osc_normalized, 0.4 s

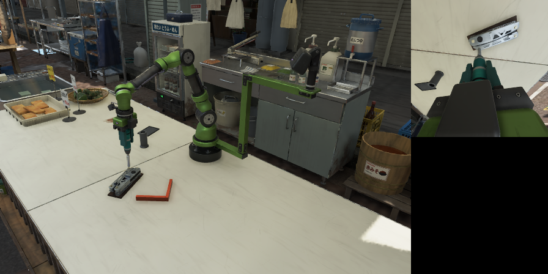R 394 -77 186, 0 -7 -100, 95 31 -2, 31. Camera 954 982 785, -62 -64 -45, -72 69 1

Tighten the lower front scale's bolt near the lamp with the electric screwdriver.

[0.008, 0.006, -0.055, -0.011, 0.002, 0.000, 1.00]
